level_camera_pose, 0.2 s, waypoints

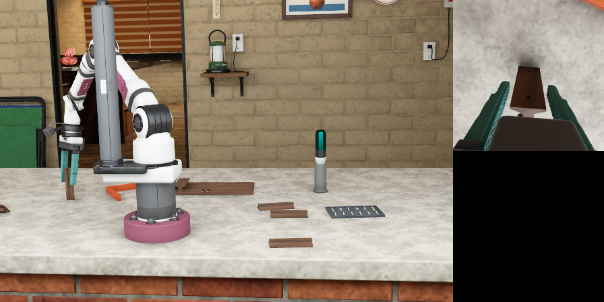R -509 421 1844, -11 99 -10, 68 0 -74, 52. Camera 487, 0 18 98, 100 2 0
R373605711489599490568500426052

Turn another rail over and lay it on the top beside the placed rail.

R373605712477595479568499426052
